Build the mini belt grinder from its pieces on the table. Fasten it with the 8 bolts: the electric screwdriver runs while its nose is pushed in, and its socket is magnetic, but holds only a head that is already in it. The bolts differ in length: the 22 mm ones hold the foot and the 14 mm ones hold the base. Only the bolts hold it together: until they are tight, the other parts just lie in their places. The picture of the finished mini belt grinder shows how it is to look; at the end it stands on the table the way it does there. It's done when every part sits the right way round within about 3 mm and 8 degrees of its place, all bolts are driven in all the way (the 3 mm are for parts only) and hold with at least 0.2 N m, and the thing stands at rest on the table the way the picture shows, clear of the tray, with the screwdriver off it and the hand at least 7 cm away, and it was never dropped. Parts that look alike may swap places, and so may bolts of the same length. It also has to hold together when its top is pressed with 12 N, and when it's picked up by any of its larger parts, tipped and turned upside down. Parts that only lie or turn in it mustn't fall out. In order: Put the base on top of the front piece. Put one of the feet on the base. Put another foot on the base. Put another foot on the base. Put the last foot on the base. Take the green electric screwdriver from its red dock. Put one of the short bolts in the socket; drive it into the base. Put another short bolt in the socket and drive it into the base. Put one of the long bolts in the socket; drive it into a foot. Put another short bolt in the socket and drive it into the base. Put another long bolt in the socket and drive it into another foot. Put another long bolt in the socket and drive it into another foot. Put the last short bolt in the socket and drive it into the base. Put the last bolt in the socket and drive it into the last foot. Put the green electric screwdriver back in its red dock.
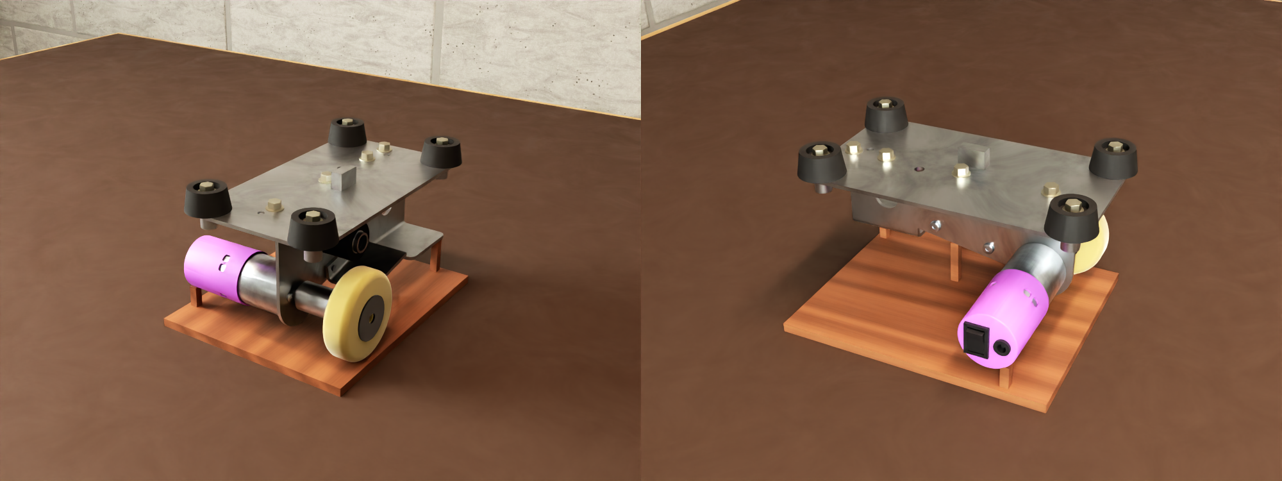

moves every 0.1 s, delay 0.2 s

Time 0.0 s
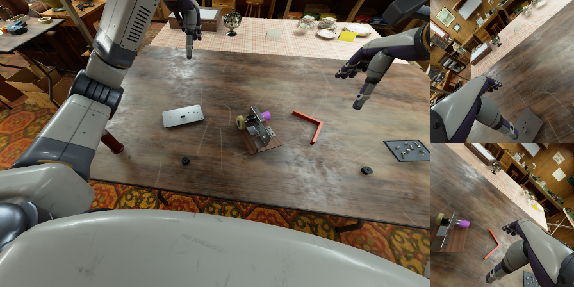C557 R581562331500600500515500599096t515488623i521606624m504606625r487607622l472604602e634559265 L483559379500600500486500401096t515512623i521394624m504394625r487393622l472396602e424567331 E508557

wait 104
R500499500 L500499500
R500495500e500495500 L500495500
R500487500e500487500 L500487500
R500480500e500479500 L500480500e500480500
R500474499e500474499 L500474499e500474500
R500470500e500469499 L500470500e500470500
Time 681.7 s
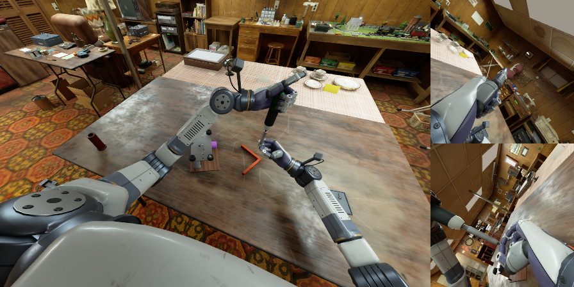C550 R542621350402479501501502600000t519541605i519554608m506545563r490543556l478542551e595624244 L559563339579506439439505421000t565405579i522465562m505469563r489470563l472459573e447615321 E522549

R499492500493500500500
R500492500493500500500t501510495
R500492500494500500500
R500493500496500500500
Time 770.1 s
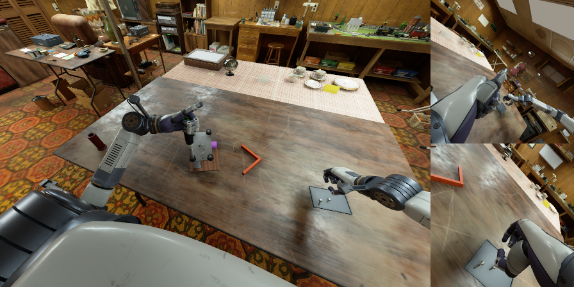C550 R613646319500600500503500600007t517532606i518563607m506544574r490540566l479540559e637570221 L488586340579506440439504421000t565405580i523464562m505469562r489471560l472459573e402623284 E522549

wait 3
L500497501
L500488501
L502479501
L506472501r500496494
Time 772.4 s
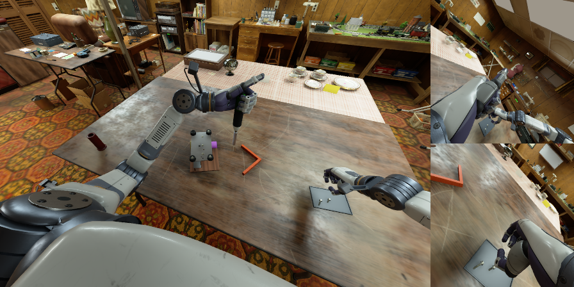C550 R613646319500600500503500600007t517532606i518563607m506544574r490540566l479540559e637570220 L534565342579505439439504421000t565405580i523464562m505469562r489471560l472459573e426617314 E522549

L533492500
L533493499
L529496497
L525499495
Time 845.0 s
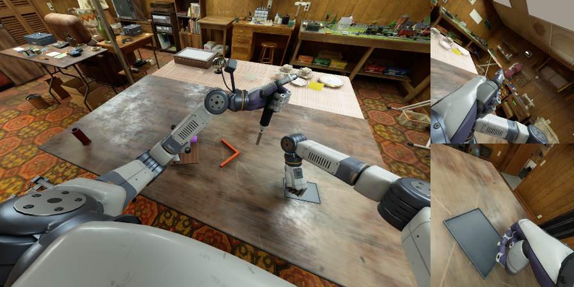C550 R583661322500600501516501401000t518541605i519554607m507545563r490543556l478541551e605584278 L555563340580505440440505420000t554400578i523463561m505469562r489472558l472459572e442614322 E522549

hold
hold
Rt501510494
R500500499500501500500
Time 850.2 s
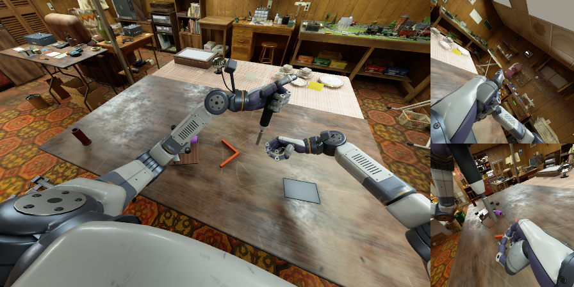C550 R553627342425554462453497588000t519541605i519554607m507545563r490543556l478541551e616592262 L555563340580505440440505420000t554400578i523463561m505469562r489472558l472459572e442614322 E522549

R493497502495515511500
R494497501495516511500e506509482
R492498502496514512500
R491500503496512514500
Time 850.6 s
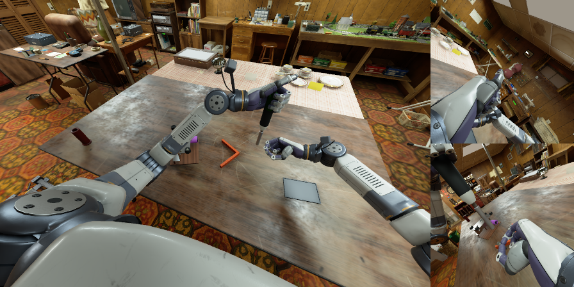C550 R550626344411540476474498596000t519541605i519554607m507545563r490543556l478541551e618596254 L555563340580505440440505420000t554400578i523463561m505469562r489472558l472459572e442614322 E522549

R489501505497509516500t501508497
R489501506498507518500e478532492
R489501506499505518500e472536493
R489502505499504518500
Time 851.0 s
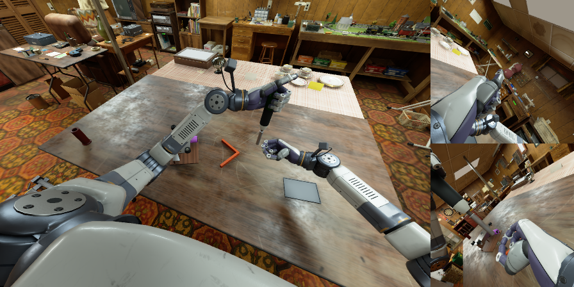C550 R546624346402519490489499599000t519541606i519554607m507545563r490543556l478541551e616603249 L555563340580505440440505420000t554400578i523463561m505469562r489472558l472459572e442614322 E522549

R490501505499504516500e471530495
R492500505499504515500e471527495
R493501504499503513500
R494501503499503510500e478516498
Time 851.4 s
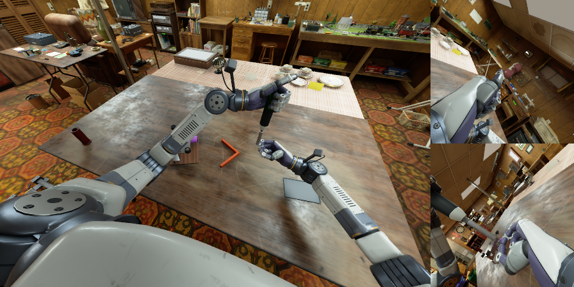C550 R542624349400495496496499600000t519541606i519554607m507545563r490543556l478541551e605616247 L555563340580505440440505420000t554400578i523463561m505469562r489472558l472459572e442614322 E522549

R495500503499502508500
R496500502500502506500e484511498
R498500501500501503500
hold
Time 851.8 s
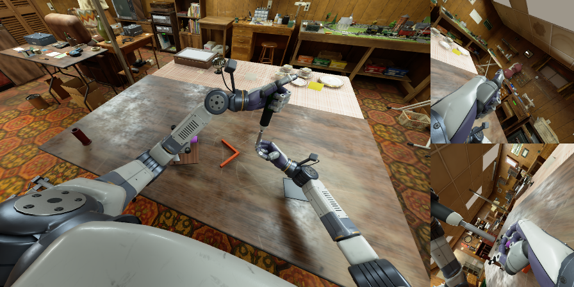C550 R539624351402481499499500600000t519541606i519554607m507545563r490543556l478541551e596623246 L555563340580505440440505420000t554400578i523463561m505469562r489472558l472459572e442614322 E522549

R500499500
hold
Ri503487489
B500502500
Rt500508497 B500512500
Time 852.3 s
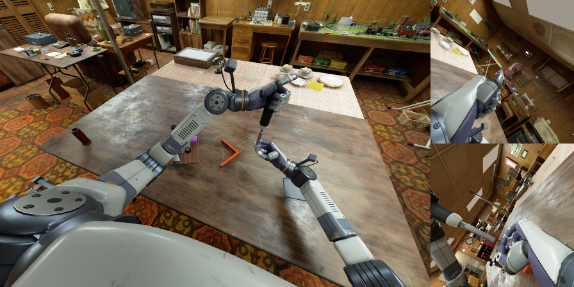C550 R539624351402480500500500600000t519541606i519554607m507545563r490543556l478541551e594625246 L555563340580505440440505420000t554400578i523463561m505469562r489472558l472459572e442614322 E522549

B500528500
R497500501500500500500 B500541500
B500547500
B500544500
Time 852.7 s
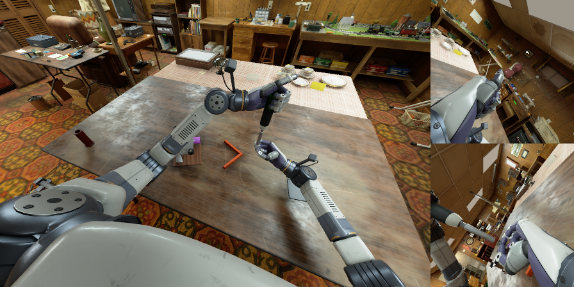C550 R538624351402479500500500600000t519541606i519554607m507545563r490543556l478541551e594625246 L554563340580505440440505420000t554400578i523463561m505469562r489472558l472459573e442614322 E522549

B500533500
B500517500
hold
hold
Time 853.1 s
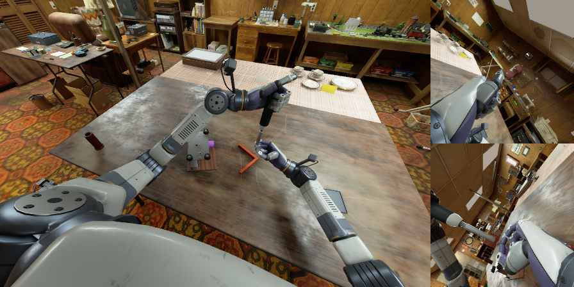C550 R540624350402480500500500600000t519541606i519554607m507545563r490543556l478541551e596625245 L555563340580504440440505420000t554400578i523463561m505469562r489472558l472459572e444614321 E522549

hold
hold
hold
hold
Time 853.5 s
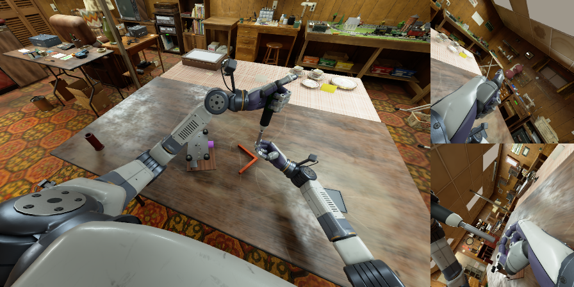C550 R539624351402479500500500600000t519541606i519554607m507545563r490543556l478541551e593625246 L555563340580505440440505420000t554400578i523463561m505469562r489472558l472459572e441614322 E522549

hold
Rt500508498
hold
hold
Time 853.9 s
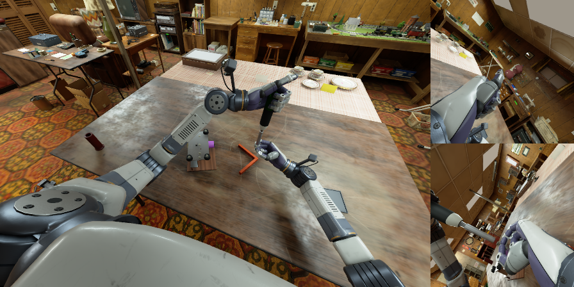C550 R539624351402479500500500600000t519541606i519554607m507545563r490543556l478541551e593625246 L555563340580505440440505420000t554400578i523463561m505469562r489472558l472459572e442614322 E522549

hold
Ri503487488
hold
hold
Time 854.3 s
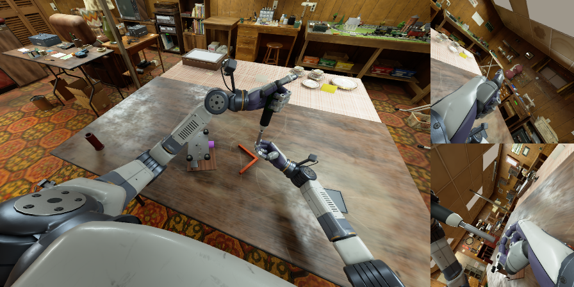C550 R539624351402479500500500600000t519541606i519554607m507545563r490543556l478541551e594625246 L555563340580505440440505420000t554400578i523463561m505469562r489472558l472459572e442614322 E522549

hold
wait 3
R500499500
R501497501
R501496501t500507498e497502500
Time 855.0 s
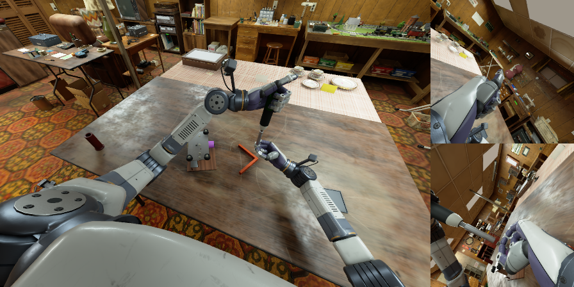C550 R539624351402479500500500600000t519541606i519554607m507545563r490543556l478541551e593625246 L555563340580505440440505420000t554400578i523463561m505469562r489472558l472459572e442614322 E522549

R501495500
R500496500
R500495500499500500500
R500496499497500500500
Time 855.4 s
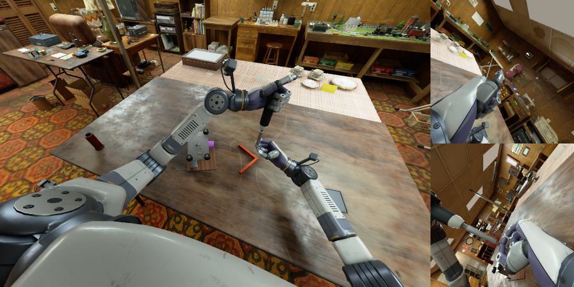C550 R539622351402479500500500600000t519541606i519554607m507545563r490543556l478541551e593625246 L555563340580505440440505420000t554400578i523463561m505469562r489472558l472459572e442614322 E522549

R500496500496500500500
R500496500496500500500
R499496500497500500500
R500496501498497500500 L499501499500502501500
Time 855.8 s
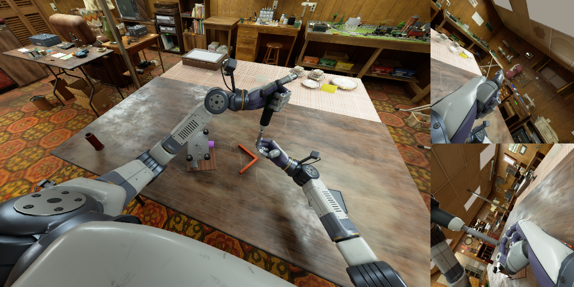C550 R540621351402479501500504600000t518541606i519554607m507545563r490543556l478541551e595624245 L555563340580505440440505420000t554400578i523463561m505469562r489472558l472459572e442614322 E522549

R500497501499490500500 L498501498500505500500
R500498501500485500500 L498501497500508500500
R500498502500483500500 L498501498500510500500
R500498501500483500500 L497501497500510500500
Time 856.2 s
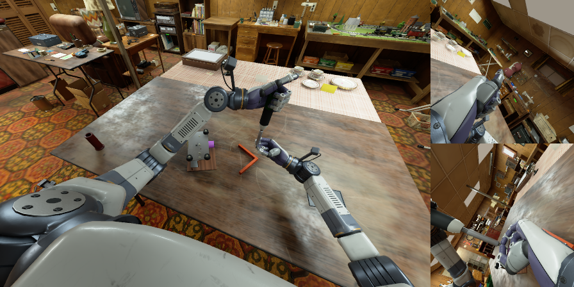C550 R539620351402479493491507599000t517541606i519555608m507545563r490543556l478541551e596622248 L554563340577506437436505423000t554400578i523463561m505469562r489472558l472459573e442613323 E522549

R500499500500483499500 L496501497500510500500
R500499499500489499500
R500499499500501500500 L500500500500500500500
R500499499501512500500t502508497 L503500502500493500500
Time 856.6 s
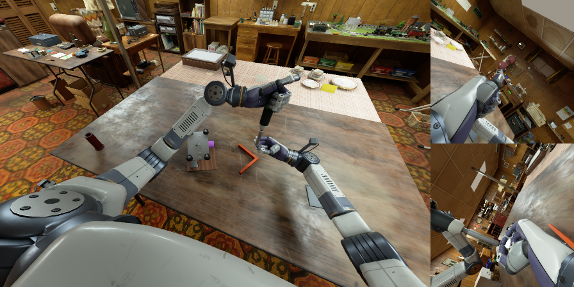C550 R540620350407479470468507595000t517540606i519554607m507545563r490543556l478541551e594617259 L553563338568506427427505432000t554400578i523463561m505469562r489472558l472459573e443612324 E522549

R500499498501517500500 L503501502500491499500
R500498498500518500500 L503501502500490499500
R500499499500518500500 L503501504500490500500e493501498
R500498499500517500500 L503501504500490500500
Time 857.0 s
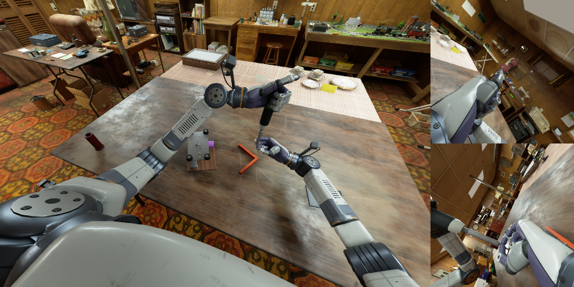C550 R540620351403479485484507598000t517541606i519554607m507545563r490543556l478541551e595620254 L554563339574506433433505426000t554400578i523463561m505469562r489472558l472459573e442612324 E522549

R499499499500517500500 L502501504500490499500
R499500498500517500500 L502501503500490499500
R500500498500518500500 L502499502500490500500
R500500498500518500500 L502499503500490500500e502506495
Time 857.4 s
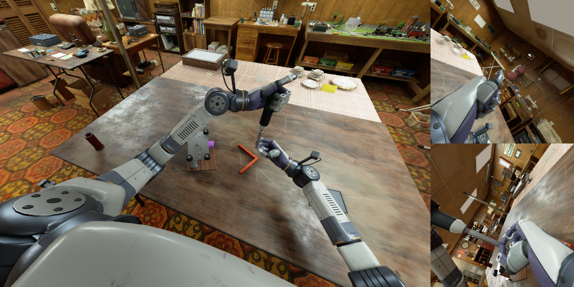C550 R539620351403479509508507599000t517541606i519555607m507545563r490543556l478541551e595625243 L555563341583505444444505417000t554400578i523463561m505469562r489472558l472459573e441613322 E522549

R499500499500517500500 L502499503500490500500
R499500499500511500500
R500500500500498500500 L500499499500501500500
R500500501500488500500e511491515 L499499497500507500500e491491508
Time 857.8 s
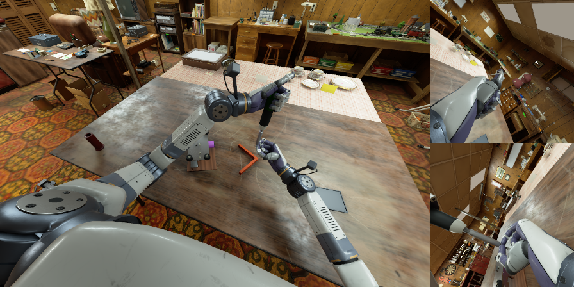C550 R540620352407479532531507595000t517541606i519554607m507545563r490543556l478541551e591630233 L556563343589505456455505411000t554400578i523463561m505469562r489472558l472459572e442616320 E522549

R501500502500483500500i503487489 L498500497500509500500
R501500502500483500500 L497500497500510500500
R500500501500483500500 L497499496500510500500
R499499500500486500500 L497499496500508500500e495492506
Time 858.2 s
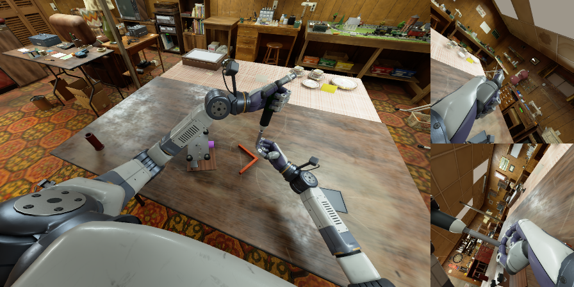C550 R540620351404479517516506599000t518540606i519554607m507545563r490543556l478541551e593628237 L556563341585505448448505415000t554400578i523463561m505469562r489472558l472459572e440613322 E522549

R500499499500492500500
hold
hold
R500499500500500499500
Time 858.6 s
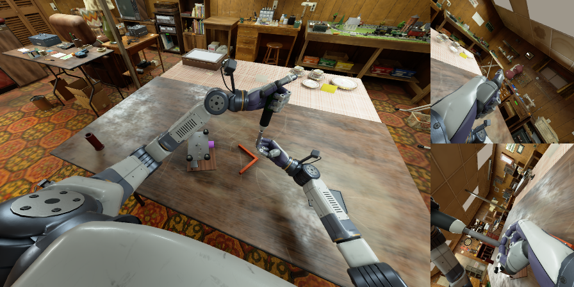C550 R540620351402479501500507600000t518540607i519554607m507545563r490543556l478541551e595624244 L555563340580505440440505420000t554400578i523463561m505469562r489472558l472459572e438611324 E522549

hold
hold
hold
hold
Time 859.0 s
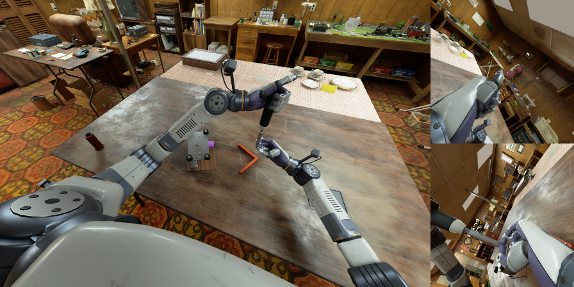C550 R540620351402479501500507600000t518540607i519554607m507545563r490543556l478541551e595624245 L555563340580505440440505420000t554400578i523463561m505469562r489472558l472459572e438611324 E522549

hold
hold
R500500500
hold
hold
Rt503509496
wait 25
Rt503509495
Ri503488490
R500499500499500500500
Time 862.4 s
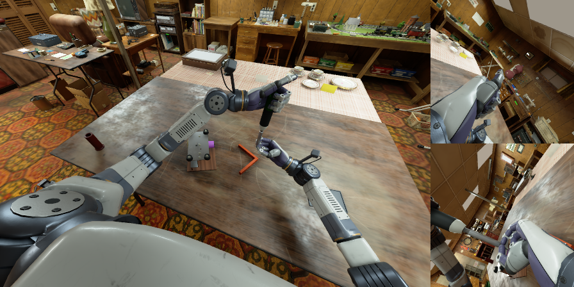C550 R540620351402480501500506600000t518540607i519554607m507545563r490543556l478541551e595624245 L555563340580505440440505420000t554400578i523463561m505469562r489472558l472459572e438611324 E522549

hold
R500500500500500500500t502505498i502493495
R499501499t500501500i500499500
Rt500498500i500502500
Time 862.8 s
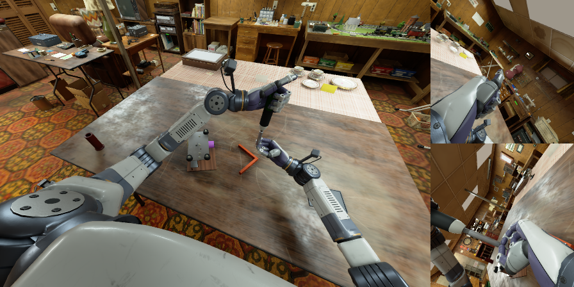C550 R540620351402479501500507600000t518540606i519554607m507545563r490543556l478541551e595624245 L555563340580505440440505420000t554400578i523463561m505469562r489472558l472459572e438611324 E522549

Rt500496500i499504500
R501501500t500492501i499507500m500499502r500499502l500499502
R504501500t500491501i499507500m500499506r500499504l500499503 L500499500
R509501500t500494500i499505501
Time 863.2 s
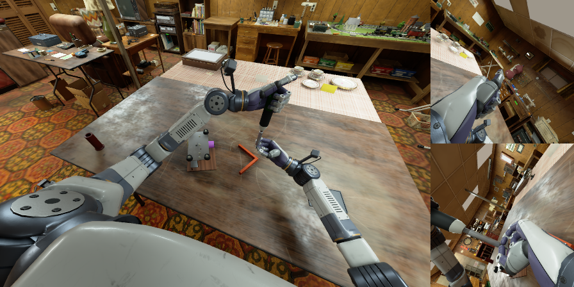C550 R539620351402479501500507600000t518538606i519556607m507545563r490543556l478541551e595624245 L555563340580505440440505420000t554400578i523463561m505469562r489472558l472459572e438611324 E522549

R516501500t499498499m500500506r500499506l501499505
R520500501501499498500m500500506
R518500503502496495500r500499505l500500503
R511499506503494490500l500500502 L496499502
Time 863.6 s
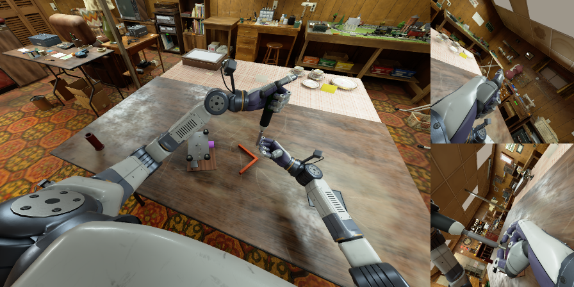C550 R543621351402479501500507600008t518530607i518563608m507544569r490541560l478540555e596624244 L555563340580504440440505420000t554400578i523463561m505469562r489472558l472459572e438611324 E522549

R500499509505492487500m500500502 L489500506
R492498511506490485500r500500501 L479500511
R488497511506490484500l500500501 L471501515
R488496511506490484500e505478528 L466501518501501501500
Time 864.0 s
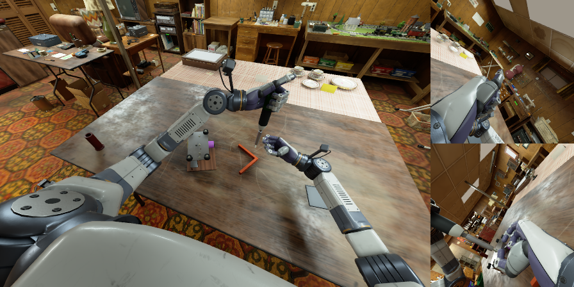C550 R547621353401491493493503600007t517531606i518563608m507544574r490540565l478540558e599619250 L553563341580504440440505420000t554400578i523463561m505469562r489472558l472459572e436611324 E522549

R489497510505490484500 L463502519
R489496511505490484500l501499501 L462501520
R489497510506490484500 L462502519
R489497510506490484500 L462502519
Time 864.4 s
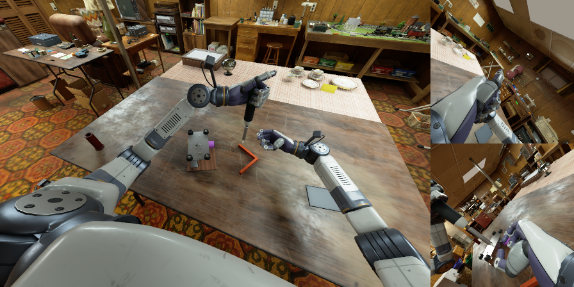C550 R543621357403515479479498598007t517531606i518563608m507544574r490540566l478540559e601610262 L540564348580505440440505420000t554400578i523463561m505469562r489472558l472459572e427610322 E522549

R488497510506490484500 L462501519500500501500
R488496510506491484500 L463500520
R487496510506490484500 L463501520
R487496510506490484500 L463502520
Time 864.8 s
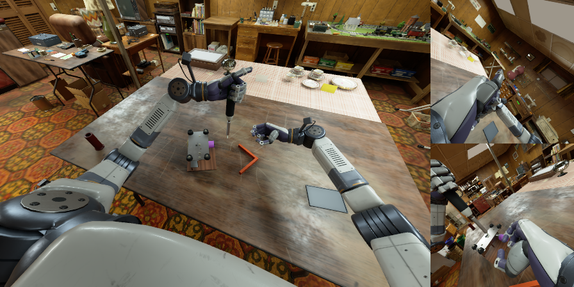C550 R539621361413538468464497593007t517531606i518563608m507544574r490540566l479539560e598602273 L524565356580505440440505420000t554400578i523463561m505469562r489472558l472459572e419609319 E522549

R486496510507490485500 L462502520
R485498509508491485500 L462502521
R484500509510491487500 L463503520500501501500
R484502509511490488500 L464504519
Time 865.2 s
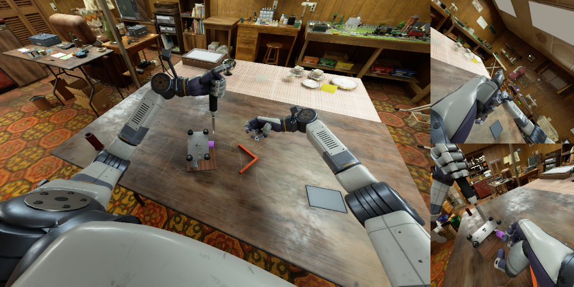C550 R534620365429558461451498587007t517531606i518563608m507544574r490540566l479539560e594593282 L509566365580505440440505420000t554400578i523463561m505469562r489472558l472459572e413608317 E522549

R483503509512490488500 L464507519
R482504508512491488500 L465509519r499496495
R482503508512491488500 L467510518
R482503507513490488500 L472511515
